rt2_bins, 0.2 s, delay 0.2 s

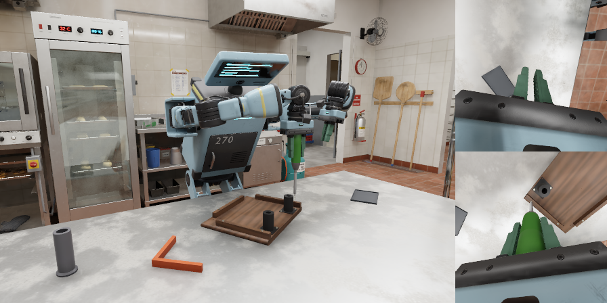R 541 21 217, 1 0 -100, -11 -99 0, 33. L 456 252 244, -5 -24 -97, -99 17 0, 11. Base. Camera 1323 -665 421, -87 45 -19, 46 89 -1

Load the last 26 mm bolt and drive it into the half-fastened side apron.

0 127 128 126 128 128 128 200 128 128 128 128 128 128 229 128 128 128
